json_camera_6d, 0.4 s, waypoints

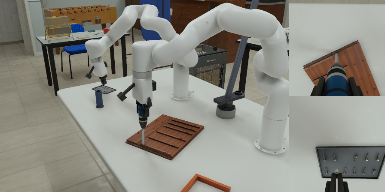R -271 -101 1844, 22 84 49, -70 -21 68, 2. L -6 57 1149, 2 91 42, -48 -36 80, 37. Camera 688, -3 -92 -39
{"right": {"position": [-0.271, -0.101, 1.844], "rotation": [-0.675, 0.495, -0.546, -0.703, -0.209, 0.679], "gripper": 0.002}, "left": {"position": [-0.006, 0.057, 1.149], "rotation": [-0.877, 0.212, -0.430, -0.480, -0.359, 0.801], "gripper": 0.037}}

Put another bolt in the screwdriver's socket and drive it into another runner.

{"right": {"position": [-0.231, -0.146, 1.711], "rotation": [-0.346, 0.428, -0.835, -0.879, 0.164, 0.448], "gripper": 0.000}, "left": {"position": [-0.006, 0.059, 1.150], "rotation": [-0.877, 0.211, -0.431, -0.480, -0.361, 0.800], "gripper": 0.027}}
